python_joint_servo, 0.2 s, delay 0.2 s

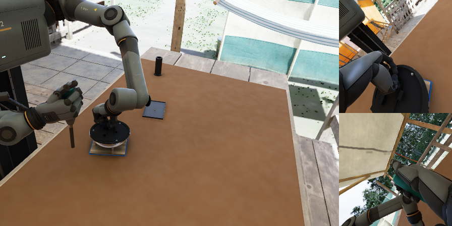R joints 6 58 -31 122 34 24 111, 517 -105 1083, -1 95 32, 98 -4 17, 0, tips 69 94 78, 24 36 85, 6 25 70, -12 22 62. L joints 91 25 -117 60 -44 93 26, 472 59 824, -6 6 -100, 98 -20 -7, 0, tips 17 -38 107, 24 -53 109, 6 -44 66, -13 -42 59. Torso joints 617. Base. Camera 1046 -617 1478, -35 76 -55, 87 48 10
right.servo_j([0.097, 1.012, -0.542, 2.133, 0.600, 0.412, 1.936])
right.gripper.move(0.000)
right.move_thumb(0.069, 0.094, 0.078)
right.move_index(0.024, 0.036, 0.085)
right.move_middle(0.006, 0.025, 0.070)
right.move_ring(-0.012, 0.022, 0.062)
left.servo_j([1.590, 0.444, -2.040, 1.047, -0.766, 1.623, 0.457])
left.gripper.move(0.000)
left.move_thumb(0.017, -0.038, 0.107)
left.move_index(0.024, -0.053, 0.109)
left.move_middle(0.006, -0.044, 0.066)
left.move_ring(-0.013, -0.042, 0.059)
torso.move(0.617)
base.move(0.000, 0.000, 0.000)

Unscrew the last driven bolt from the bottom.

right.servo_j([0.097, 1.020, -0.521, 2.153, 0.606, 0.387, 1.945])
right.move_thumb(0.066, 0.095, 0.079)
right.move_index(0.024, 0.034, 0.079)
right.move_middle(0.006, 0.026, 0.065)
right.move_ring(-0.012, 0.024, 0.057)
left.servo_j([1.584, 0.534, -2.038, 1.103, -0.635, 1.535, 0.650])
left.move_thumb(0.018, -0.041, 0.107)
left.move_index(0.025, -0.051, 0.107)
left.move_middle(0.006, -0.044, 0.067)
left.move_ring(-0.013, -0.041, 0.060)
torso.move(0.608)
